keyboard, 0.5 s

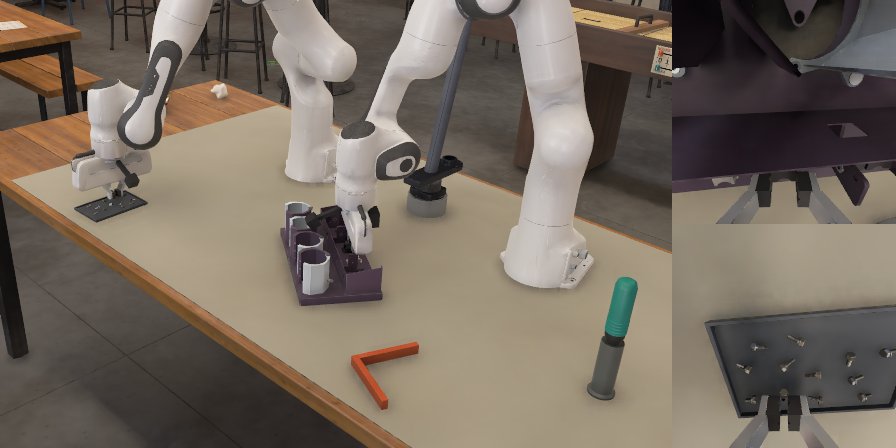R -521 865 1794, 0 100 0, -73 0 -68, 6. L 72 848 1546, 2 99 11, -19 -11 98, 20. Camera 888, 2 46 89, 100 -4 0

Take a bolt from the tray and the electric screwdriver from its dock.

R> f5 z15 L> x6
